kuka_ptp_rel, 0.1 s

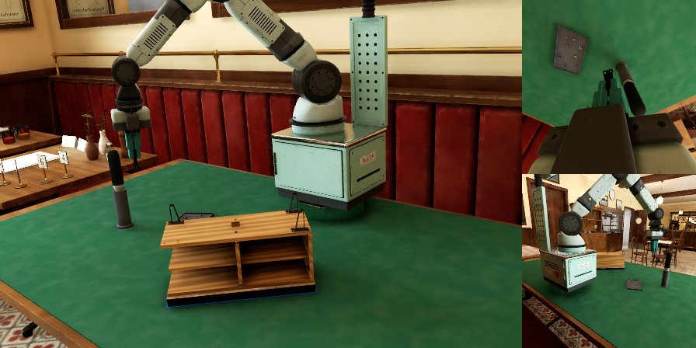R joints 36 36 -1 97 -5 43 -96, 408 -350 232, 0 -8 -100, 89 -46 4, 8. Camera 1178 846 573, -69 -66 -30, -67 74 -8

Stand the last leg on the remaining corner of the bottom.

PTP_REL {A1 -1.50, A2 0.07, A3 1.39, A4 -0.76, A5 -1.00, A6 0.66, A7 -1.49}
GRIP(5.1)
